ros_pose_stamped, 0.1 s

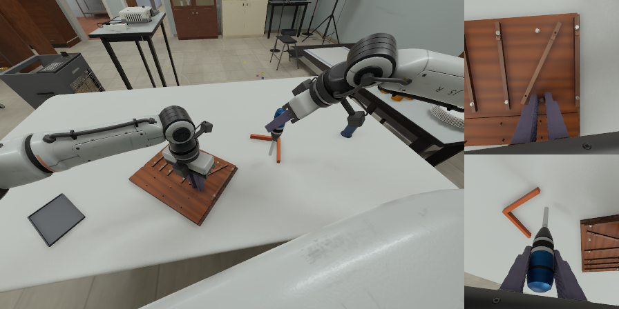R 460 -285 182, 51 18 -84, -33 95 0, 37. L 419 -5 32, 1 0 -100, -70 -71 -1, 14. Base. Head -20 50. Camera 143 -26 496, 60 -22 -77, -34 -94 0
right_pose: {position: {x: 0.4599, y: -0.2851, z: 0.1816}, orientation: {x: -0.158, y: 0.946, z: 0.047, w: 0.280}}
right_gripper: {position: 0.0375}
left_pose: {position: {x: 0.4190, y: -0.0051, z: 0.0324}, orientation: {x: -0.925, y: 0.380, z: -0.004, w: 0.003}}
left_gripper: {position: 0.0140}
base: {forward: 0.0000, left: 0.0000, turn_left: 0.000}
head: {pan: -0.348, tilt: 0.874}

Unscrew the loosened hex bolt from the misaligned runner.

right_pose: {position: {x: 0.4597, y: -0.2850, z: 0.1829}, orientation: {x: -0.158, y: 0.946, z: 0.047, w: 0.280}}
right_gripper: {position: 0.0274}
left_pose: {position: {x: 0.4187, y: -0.0054, z: 0.0325}, orientation: {x: -0.925, y: 0.379, z: -0.004, w: 0.002}}
left_gripper: {position: 0.0000}
base: {forward: 0.0000, left: 0.0001, turn_left: 0.000}
